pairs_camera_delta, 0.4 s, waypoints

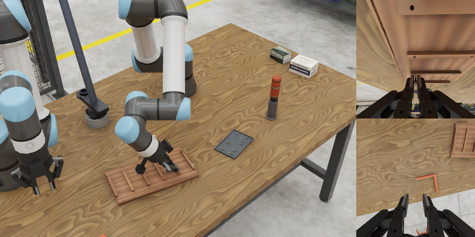R -362 180 1129, 3 78 62, 91 -28 31, 30. L -19 174 1516, 52 51 69, -40 -56 72, 6. Camera 1140, -2 -78 -63

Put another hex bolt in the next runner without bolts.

R: position x=+0 y=+0 z=+0 | L: position x=+1 y=+2 z=+0 rotation rx=-0.2 ry=-0.2 rz=+0.2 grip=-1
